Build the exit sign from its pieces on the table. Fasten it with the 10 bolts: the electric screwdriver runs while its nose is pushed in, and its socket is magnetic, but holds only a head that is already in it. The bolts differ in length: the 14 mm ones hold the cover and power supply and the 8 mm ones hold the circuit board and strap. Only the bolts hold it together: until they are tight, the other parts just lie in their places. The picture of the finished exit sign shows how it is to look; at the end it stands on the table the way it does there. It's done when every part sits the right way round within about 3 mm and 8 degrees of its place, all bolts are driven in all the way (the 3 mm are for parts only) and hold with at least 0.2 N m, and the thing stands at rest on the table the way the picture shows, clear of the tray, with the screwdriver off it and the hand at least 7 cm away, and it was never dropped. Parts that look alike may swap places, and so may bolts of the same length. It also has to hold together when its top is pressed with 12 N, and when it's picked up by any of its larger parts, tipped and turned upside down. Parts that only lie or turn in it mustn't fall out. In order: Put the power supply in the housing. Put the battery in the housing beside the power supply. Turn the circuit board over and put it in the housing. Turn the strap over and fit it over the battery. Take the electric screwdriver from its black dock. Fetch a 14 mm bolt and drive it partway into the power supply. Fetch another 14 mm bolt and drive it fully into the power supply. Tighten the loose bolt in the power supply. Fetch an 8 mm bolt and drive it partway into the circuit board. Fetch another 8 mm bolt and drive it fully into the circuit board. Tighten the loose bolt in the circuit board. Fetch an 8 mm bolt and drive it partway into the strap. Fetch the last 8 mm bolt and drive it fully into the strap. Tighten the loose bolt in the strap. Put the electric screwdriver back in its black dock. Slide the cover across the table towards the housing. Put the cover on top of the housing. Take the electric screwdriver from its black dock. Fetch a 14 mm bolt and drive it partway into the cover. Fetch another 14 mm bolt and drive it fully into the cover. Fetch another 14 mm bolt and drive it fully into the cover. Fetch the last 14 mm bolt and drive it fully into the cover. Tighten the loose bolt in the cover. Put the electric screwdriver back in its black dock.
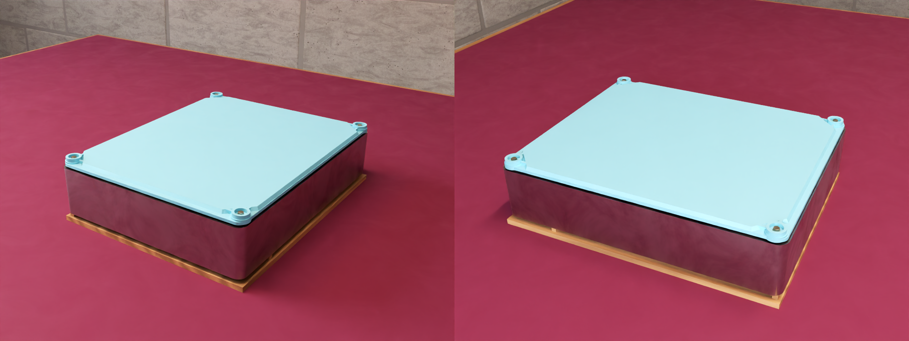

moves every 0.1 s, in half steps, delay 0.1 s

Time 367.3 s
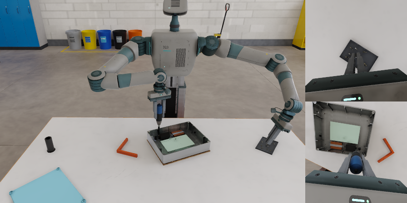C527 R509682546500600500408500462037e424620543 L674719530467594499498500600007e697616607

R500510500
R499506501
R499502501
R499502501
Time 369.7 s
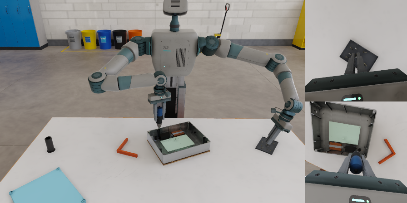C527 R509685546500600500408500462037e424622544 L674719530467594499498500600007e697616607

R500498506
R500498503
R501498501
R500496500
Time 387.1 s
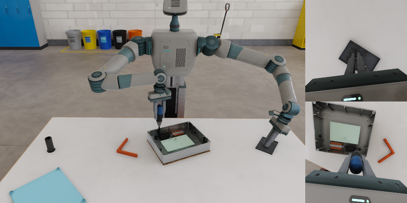C527 R509682546500600500408500462037e425621543 L672723530468595499498500600007e696618605

R496478507
R497480506
hold
hold
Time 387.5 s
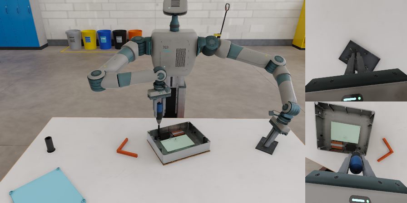C527 R509679547500600500408500462037e424619543 L672723530468595499498500600007e696618605

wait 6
L497500503
hold
L496502504
hold
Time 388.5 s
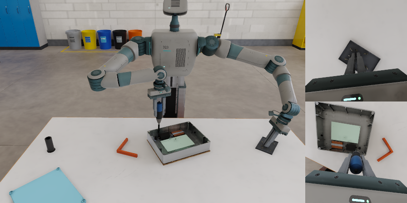C527 R509678547500600500408500462037e424619543 L672723530468595499498500600007e696618605

L497500503
L497500503
hold
L499500501
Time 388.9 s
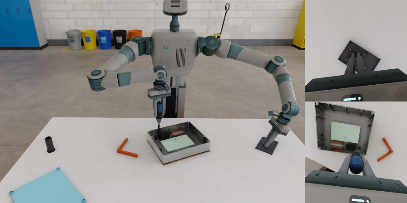C527 R509678547500600500408500462037e424619543 L671724530468595499498500600007e696618605

L499500501
L499502501
L499498501
hold
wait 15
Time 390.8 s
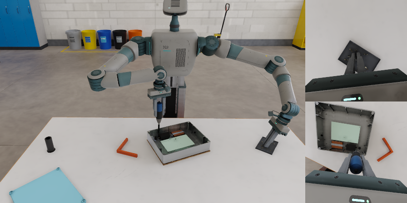C527 R509678547500600500408500462037e424619543 L671724530468595499498500600007e696618605

hold
hold
hold
hold
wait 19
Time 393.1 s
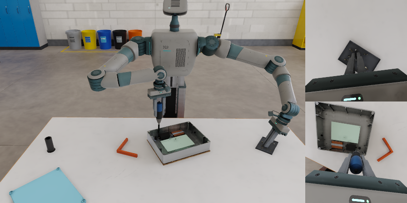C527 R509678547500600500408500462037e424619543 L671724530468595499498500600007e696618605

hold
hold
hold
L499498501500500500497
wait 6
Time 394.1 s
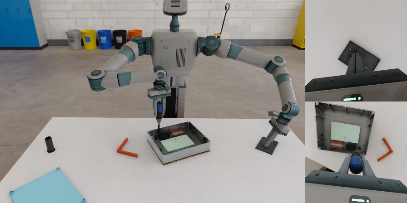C527 R509678547500600500408500462037e424619543 L671724530468595499498500600001e696619605

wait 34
R499490501 L499490501500498500500
R500478503 L496470501501492501500
R501460501 L486454497507478504500
R504442499 L465454488516460510500
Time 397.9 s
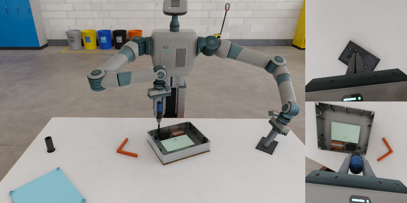C527 R509677547500600500408500462037e425618542 L671723530467595499496500600002e696618606

R513436490 L443466478524444515500
R532446473500498500500 L428478471528434520500
R551462460 L423484467531430520500
R563476450 L421488467534430520500
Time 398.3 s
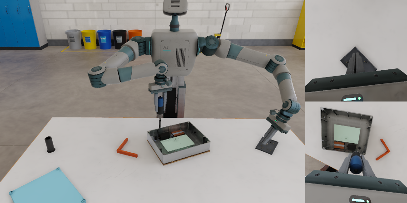C527 R511668546500600500408500462037e427612540 L664717527461592500469487594002e696618604

R566480450 L419486468535432518500
R566482450499498499500 L418486469538432518500
R566482450 L419484471541434518500
R565484446 L419484471541434518500e478522459
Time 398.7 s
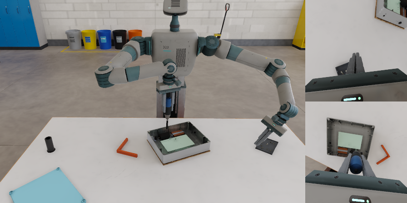C527 R522665537499600501408500461037e439610534 L650715521451587500438465570002e693622599

R563484444 L421484469543436519500
R565486443499498499500 L422484471544438518500
R565486446 L422482471547438518500
R566484447 L422484471550440518500
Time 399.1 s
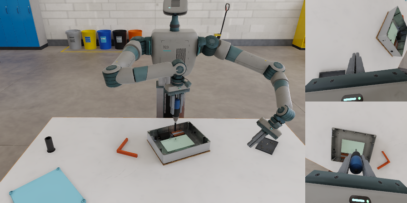C527 R533663527500600501408500460037e450608531 L637713516441581501423444531002e690625593

R565484449 L419484468550440518500
R566484450 L418484469552442518500
R566486450499498499500 L418482469554444517500e469520455
R566486450 L421484469555446518500
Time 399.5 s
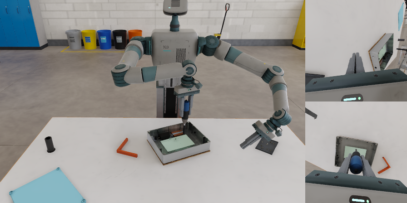C527 R545661518500600501409500460037e461606528 L624710510432574501427433486002e686629587

R565484449497498500500 L422484468555446518500
R563484447497498500500 L419484468558448518500
R565484446 L421484469560450517500
R566484447499498499500 L421484469560452517500
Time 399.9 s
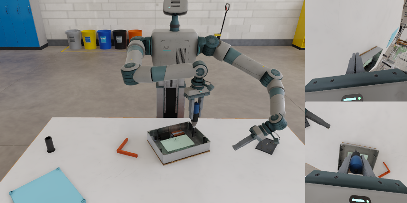C527 R556660509500600501409500458037e474603527 L611708504424565502445438444002e681632580

R567484446 L422484468562454517500e461516454
R566484447 L423482469562454517500
R562488451 L423482469565456517500
R549498461497498500500 L423482472565458517500
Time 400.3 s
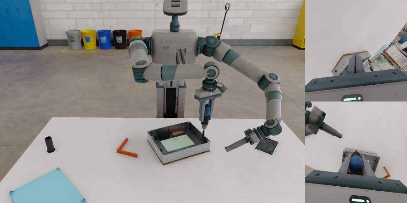C527 R568658500500600501409500458037e488600528 L598706498418557502470461413002e675635573

R534508474 L422484477561464515500
R517516486 L421488484547472512500
R506516494 L425492491531482508500
R501512501499500499500 L441494498516490504500
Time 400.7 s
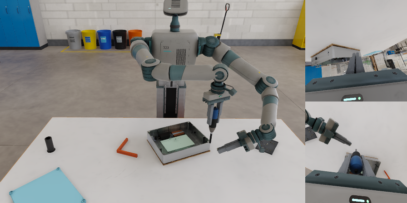C527 R575659494499600500410500457037e498599529 L585704493412548503493493400002e669638567

R500508503 L460496500
L477496500
R499500504 L487496502
hold
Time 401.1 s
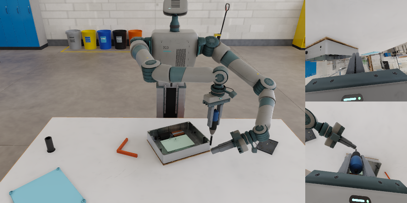C527 R576662494500600500410500457037e498601529 L578703492411546502497500400002e666640565

L496496501500500500500
L497498503
hold
hold
hold
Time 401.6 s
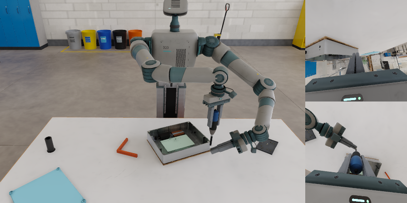C527 R576662494500600500410500457037e498601529 L577703492411546502497500400002e666640565

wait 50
R499498501
R499502501500502500500
R500506500500504500500
R500508500
R499510499500504500500
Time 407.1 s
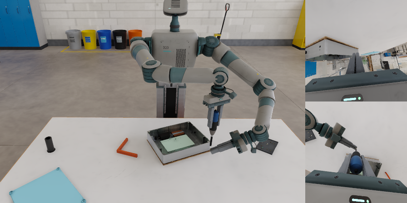C527 R576663493500600500409500458037e499601529 L577703492411546502497500400002e666640565

R497510500499504499500
R497510500
R497508503
R499504504 L497494503
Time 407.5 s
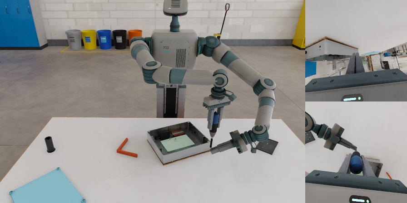C527 R576665493500600500408500460037e499603530 L577703492411546502497500400002e666640565

R499502504
R499500504
R497500503
L499498501
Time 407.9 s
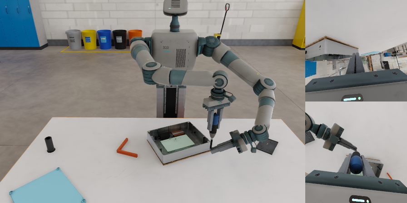C527 R576667493500600500408500460037e499604530 L577703492411546502497500400002e666640565

hold
hold
R500496503
hold
R501496504500500500500
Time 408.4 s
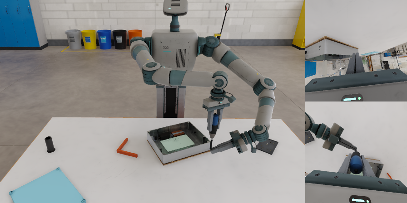C527 R576667493500600500408500460037e499604530 L577703492411546502497500400002e666640565

R499496504
R497496506
R494496506
R493496504
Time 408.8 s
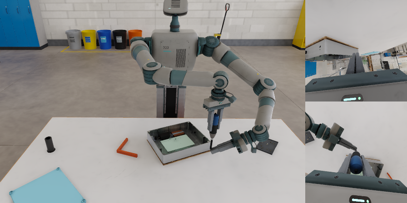C527 R576667493500600500408500460037e499604530 L577703492411546502497500400002e666640565

R494496503
R496496499
R499496499
hold
